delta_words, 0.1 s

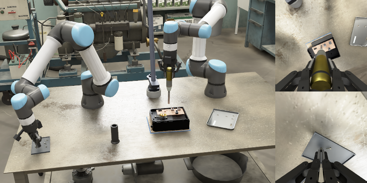R -549 1005 1527, 14 98 14, -70 0 72, 2. L 161 753 1822, -1 100 0, 95 1 -32, 36. Camera 1045, -1 43 90, 100 3 0

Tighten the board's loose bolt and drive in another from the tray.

R right 22 up 11 away 11 tipnear 1 cw 10 tipleft 4 close 2 L up 1 close 9
